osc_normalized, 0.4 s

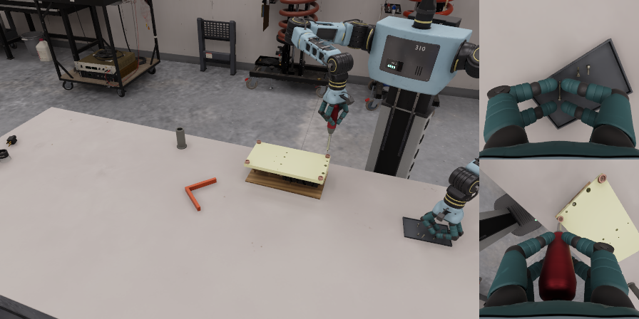R 439 -119 258, -1 3 -100, 91 -42 -2, 8, tips 19 -13 129, 19 11 128, -19 10 128, -19 -11 128. L 509 347 16, 18 -3 -98, -17 -99 0, 4, tips 19 10 109, 19 -10 109, -19 -11 109, -19 10 109. Base. Camera 1558 374 929, -62 -52 -59, -65 76 0

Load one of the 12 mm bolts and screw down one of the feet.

[0.041, 0.043, -0.050, 0.000, 0.000, 0.000, 1.00, 0.000, 0.000, 0.000, 0.000, 0.000, 0.000, 0.000, 0.000, 0.000, 0.000, 0.000, 0.000, 0.000, 0.000, 0.000, 0.000, 0.000, 0.000, 0.93, 0.000, 0.000, 0.000, 0.000, 0.000, 0.000, 0.000, 0.000, 0.000, 0.000, 0.000, 0.000, 0.000, 0.000, 0.000]
